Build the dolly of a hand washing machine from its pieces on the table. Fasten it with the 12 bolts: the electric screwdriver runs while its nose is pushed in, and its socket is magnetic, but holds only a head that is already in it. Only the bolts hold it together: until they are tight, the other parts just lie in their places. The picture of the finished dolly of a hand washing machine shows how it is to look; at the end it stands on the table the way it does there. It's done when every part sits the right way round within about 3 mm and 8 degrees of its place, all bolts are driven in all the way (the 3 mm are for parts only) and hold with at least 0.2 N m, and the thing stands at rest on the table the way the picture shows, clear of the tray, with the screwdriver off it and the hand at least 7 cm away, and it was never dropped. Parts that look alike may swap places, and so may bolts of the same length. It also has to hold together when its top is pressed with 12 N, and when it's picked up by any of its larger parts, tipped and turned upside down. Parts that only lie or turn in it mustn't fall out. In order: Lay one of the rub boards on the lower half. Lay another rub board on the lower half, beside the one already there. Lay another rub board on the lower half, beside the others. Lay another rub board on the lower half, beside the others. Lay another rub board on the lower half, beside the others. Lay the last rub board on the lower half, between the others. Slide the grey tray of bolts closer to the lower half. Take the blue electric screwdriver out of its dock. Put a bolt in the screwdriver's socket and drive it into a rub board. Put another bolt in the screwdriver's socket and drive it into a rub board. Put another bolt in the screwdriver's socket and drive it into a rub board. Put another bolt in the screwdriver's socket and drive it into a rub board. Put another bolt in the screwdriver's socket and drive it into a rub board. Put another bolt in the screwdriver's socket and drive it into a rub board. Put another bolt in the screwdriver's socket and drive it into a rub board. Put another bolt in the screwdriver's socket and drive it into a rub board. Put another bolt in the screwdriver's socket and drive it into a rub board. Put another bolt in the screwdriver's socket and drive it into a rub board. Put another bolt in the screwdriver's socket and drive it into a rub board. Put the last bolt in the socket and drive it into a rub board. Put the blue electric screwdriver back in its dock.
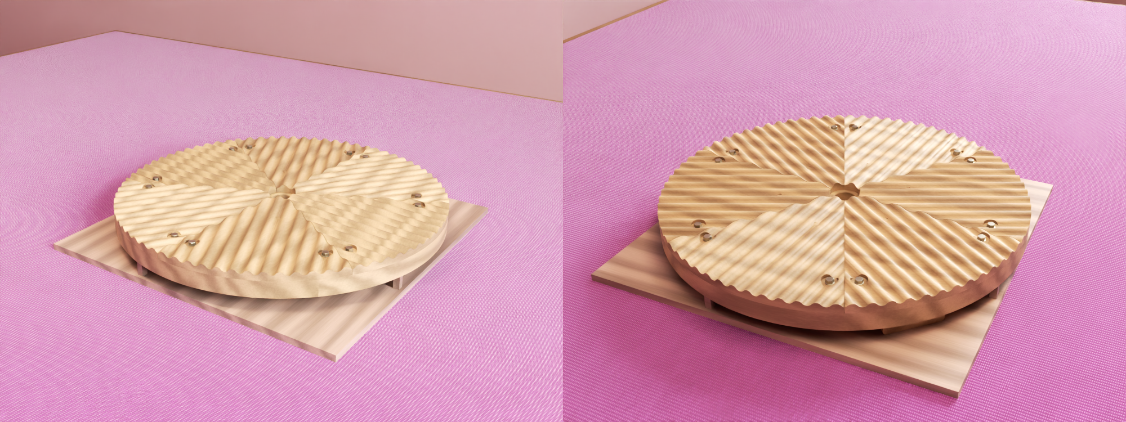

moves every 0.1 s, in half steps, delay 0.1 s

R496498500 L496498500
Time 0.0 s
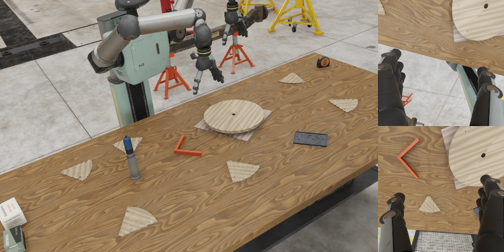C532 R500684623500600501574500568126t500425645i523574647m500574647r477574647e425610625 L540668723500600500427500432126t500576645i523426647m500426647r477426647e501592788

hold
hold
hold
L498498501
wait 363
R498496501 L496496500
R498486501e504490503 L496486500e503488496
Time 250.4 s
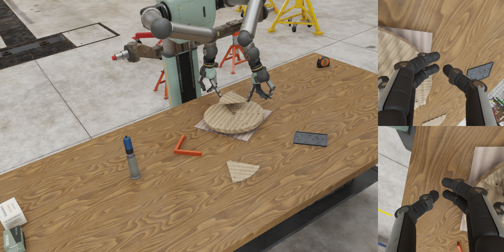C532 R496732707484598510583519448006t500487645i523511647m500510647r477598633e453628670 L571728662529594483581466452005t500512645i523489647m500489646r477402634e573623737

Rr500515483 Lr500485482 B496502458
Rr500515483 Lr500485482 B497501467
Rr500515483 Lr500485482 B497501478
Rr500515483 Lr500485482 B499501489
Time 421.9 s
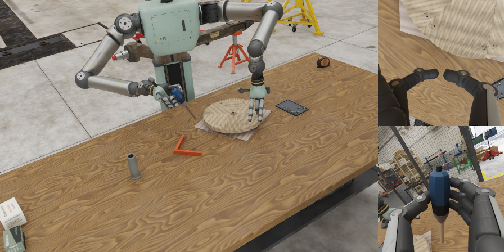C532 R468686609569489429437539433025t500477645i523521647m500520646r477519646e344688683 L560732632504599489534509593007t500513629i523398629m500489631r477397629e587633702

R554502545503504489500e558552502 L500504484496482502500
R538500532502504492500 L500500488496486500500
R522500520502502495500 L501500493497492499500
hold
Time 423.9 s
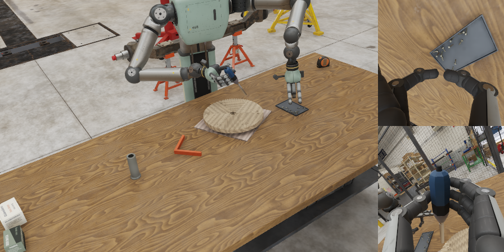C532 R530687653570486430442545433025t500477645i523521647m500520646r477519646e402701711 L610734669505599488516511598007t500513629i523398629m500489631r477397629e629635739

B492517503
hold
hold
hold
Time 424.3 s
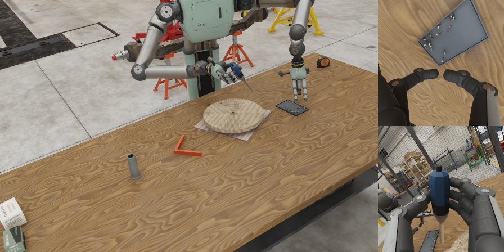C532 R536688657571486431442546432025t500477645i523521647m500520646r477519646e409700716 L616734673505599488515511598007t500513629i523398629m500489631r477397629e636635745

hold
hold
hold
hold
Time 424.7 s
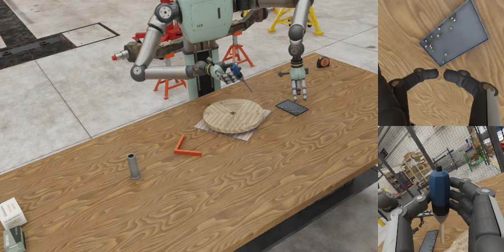C532 R535687657571486431442546432025t500477645i523521647m500520646r477519646e409701716 L615734673506599488515511598007t500513629i523398629m500489631r477397629e636635746

hold
hold
hold
hold
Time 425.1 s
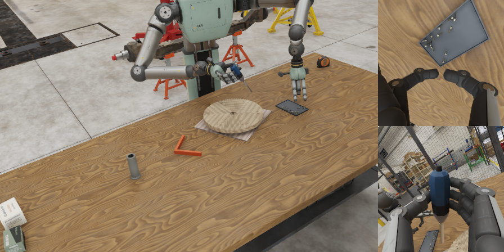C532 R535688657571486431442546432025t500477645i523521647m500520646r477519646e409701716 L615734673506599488515511598007t500513629i523398629m500489631r477397629e636635746

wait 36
Rr500481491 L499500503
L499510503
L499524503
Rr500481492 L501538502
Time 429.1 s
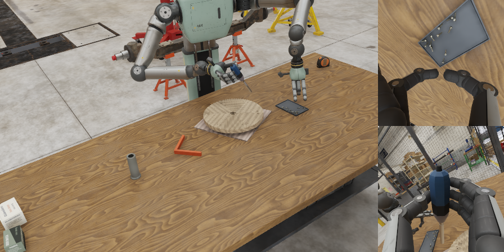C532 R535688657571486431442546432025t500477645i523521647m500520646r477518646e409701716 L615735673506599488515511598007t500513629i523398629m500489631r477397629e636635746

L501548502
L501552502
L499550503
L499538503
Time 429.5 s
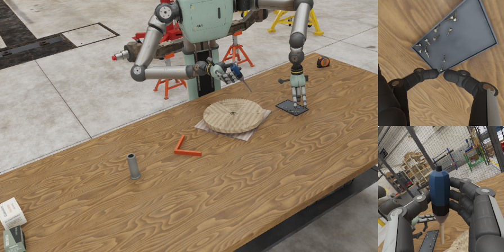C532 R535688657571486431442546432025t500477645i523521647m500520646r477518645e409701716 L616745673505599488515511598007t500513629i523398629m500489631r477397629e635641744

L499524503
hold
hold
hold
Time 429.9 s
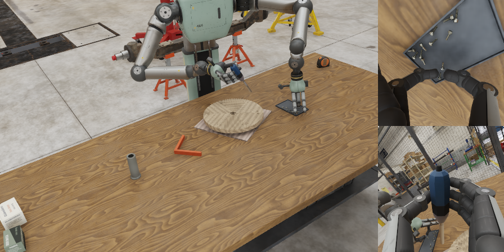C532 R535688657571486431442546432025t500477645i523521647m500520646r477518645e409701716 L616751673506599488515511598007t500513629i523398629m500489631r477397629e634644743

hold
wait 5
L499504503
L499512503500498500500
L499516503500496500500
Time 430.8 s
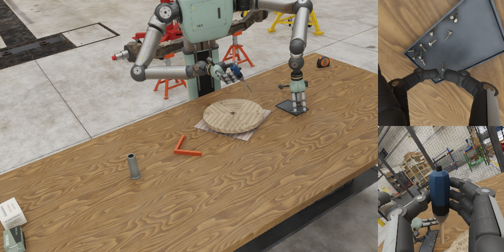C532 R535688657571486431442546432025t500477645i523521647m500520646r477518645e409701716 L616752674506599488515511598007t500513629i523398629m500489631r477397629e634644743

L498514501
L498512501e493504492
L498512501
L498508501
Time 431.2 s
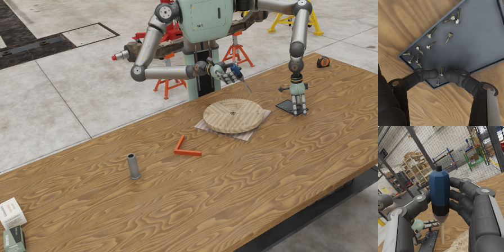C532 R535688657571486431442546432025t500477645i523521647m500520646r477518645e409701716 L616755673506599488513511599007t500513629i523398629m500489631r477397629e633646742

L499504503
Lt500499500m500501500
L499502503t500496500m500505500
hold
Lt500496501m500505500
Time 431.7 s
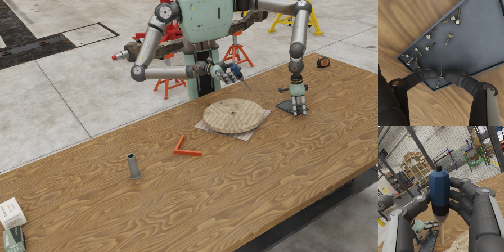C532 R535687657571486431442546432025t500477645i523521647m500520646r477518645e409701716 L616756674506599488513511599004t500512628i523398629m500490631r477397629e633647742

Lt500497501m500504500
Lt500497501
Lt500500499i500501501m500504498r500501501
L498498501t500499498i500505504m500507495r500503503
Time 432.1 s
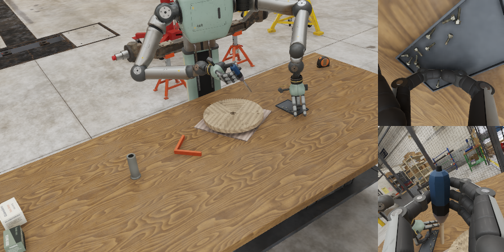C532 R535688657571486431442546432025t500477645i523521647m500520646r477518645e409701716 L616756674506599488513511599000t500508629i523398629m500494631r477397629e633647742

L498494501t500498498i500506505r500506505
L499486503t500495498i500506505m500508496r500506505
L499478503t500494497i500506505m500508496r500506505
L498472501i500506505m500509495r500506505
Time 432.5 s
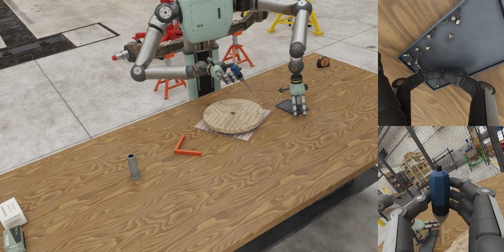C532 R535688657571486431442546432025t500477645i523521647m500520646r477518645e409701716 L616755673506599488513511599000t500509628i523403634m500495630r477402633e633646742

L500468500t500494496i500507505m500510494r500506504
L500476500t500493496i500504503r500504503
Lt500493495m500511493r500503502
L499498503t500494497i500502501m500509495r500504502
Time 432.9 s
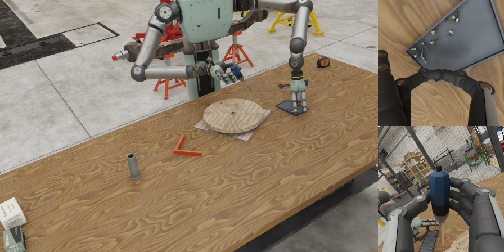C532 R535687657571486431442546432025t500477645i523521647m500520646r477518645e409701716 L616750673506599488513511599000t500509629i523410639m500495631r477409638e634644743

Lt500497498i500499499m500505497r500501500
Li500496497m500505498
Li500497498r500499499
Lr500499499
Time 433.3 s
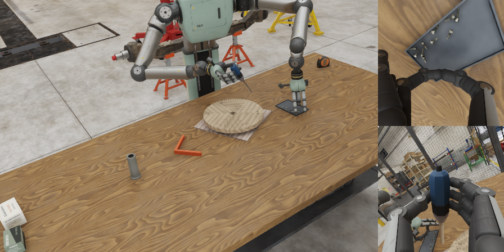C532 R535688657571486431442546432025t500477645i523521647m500520646r477518645e409701716 L616750673506599488513511599000t500509629i523408638m500495631r477411639e634644743

L498496501i500499499r500498499
L498484501
Rr500482493 L496468502m500504498r500498499
L493446504498510501500i500501500e508470510
L485430501496526505500i500501500
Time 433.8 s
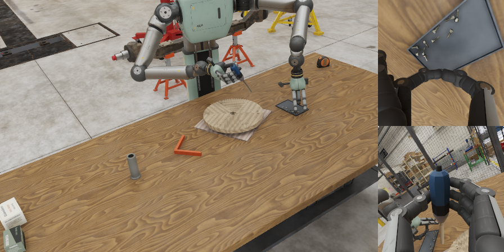C532 R535688657571486431442546432025t500477645i523521647m500520646r477519645e409701716 L616747673506599488513511599000t500509629i523407637m500495631r477408638e635642744

L471442502493548508500
R499496503 L461468503491566512500
L456484503486576512500e514492526
Re502498499 L454488503481578511500
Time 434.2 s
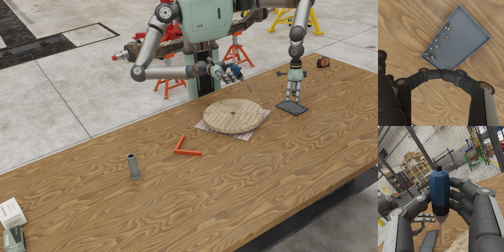C532 R535687657571486431442546432025t500477645i523521647m500520646r477519646e409701716 L610736673495598483544517588000t500509629i523408637m500495631r477408638e638637750

L454490503478574510500e513502525
Re503490501 L453488501473576508500
L453496505472574506500
L454488500466572505500
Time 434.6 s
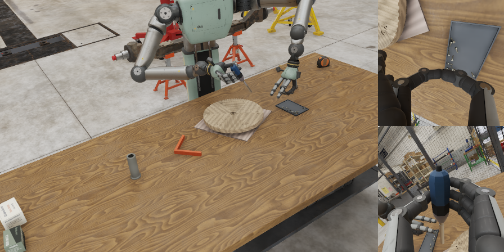C532 R535688657571486431442546432025t500477645i523521647m500520646r477519646e409701716 L600734674476594476582533546000t500509629i523408637m500495631r477408638e641636755

R499502503 L455496504463570504500t500496497
L455492502461570503500
L455492504457568501500
L455492504453564501500
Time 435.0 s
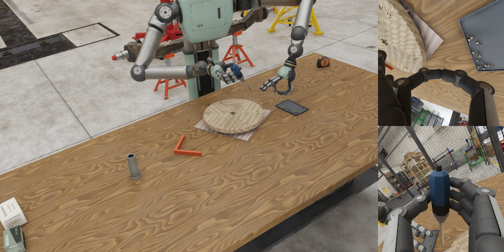C532 R536688657571486431442546432025t500477645i523521647m500520646r477519646e409701716 L590732673458585469591540487000t500509629i523408637m500495631r477408638e643637760

L454492503450562500500
L451492502449560498500
L443492499446558497500e497512495
R498498501 L434490495444554498500
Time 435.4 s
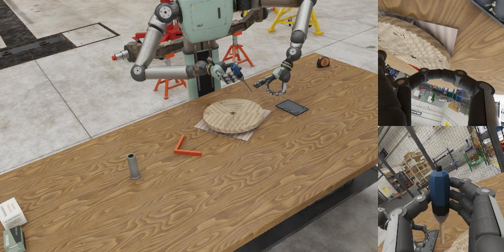C532 R536687657571486431442546432025t500477645i523521647m500520646r477519646e409701716 L579731673442573463572525435000t500509629i523408637m500496631r477408638e645641763

L424488489461536499500m500503498
L420490487478518498500
L436490487
L459492493
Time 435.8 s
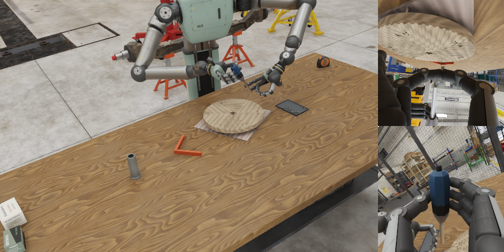C532 R536688657571486431442546432025t500477645i523521647m500520646r477519646e409701716 L563729670433563461551501414000t500508629i523408637m500495631r477408638e642643758

Ri500481493 L478494498498500501500
L494498501
Lm500503499
hold
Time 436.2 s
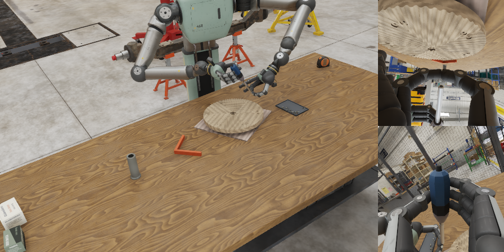C532 R536688657571486431442546432025t500477645i523521647m500520646r477519646e409701716 L558728669432562461550500414000t500508629i523408637m500495631r477408638e641644755

hold
hold
hold
hold
Rm500481492
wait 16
L496496502
L492488498
L487480493i500501501r500501500e492486486
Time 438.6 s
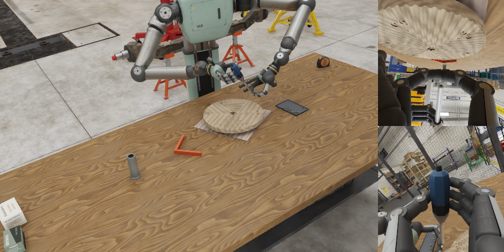C532 R536688657571486431442546432025t500477645i523521647m500520646r477519646e409701716 L557727669432562461550500414000t500508629i523408637m500495631r477408638e641644755

Re503498501 L488480495
R499498503 L492486498i500502502r500502501
L496490500e496496493
Re503496496 L494484497i500502501
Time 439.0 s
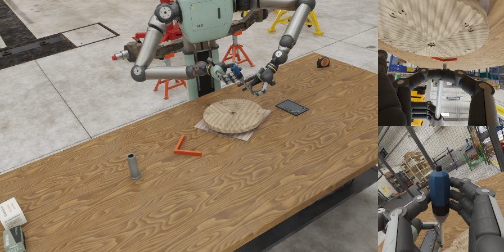C532 R536688657571486431442546432025t500477645i523521647m500520646r477519646e410701716 L556724668432562461550500414000t500508629i523409638m500495631r477410638e641643754

L493490499i500502501r500501501e495494491
Re500510496 L493490499r500502501
L494482497e496490493
Re503510496 L493488499i500501501
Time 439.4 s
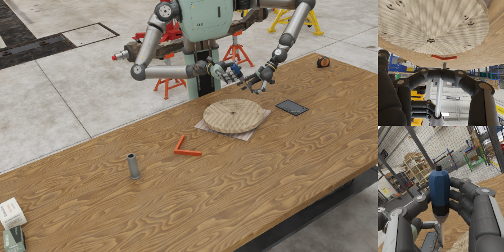C532 R535687657571486431442546432025t500477645i523521647m500520646r477519646e410700716 L555723667433563461550500414000t500508629i523411639m500495631r477412639e640641753

L491480496e495490491
Re503510496 L491488500
L493482495e495490491
Re504512498
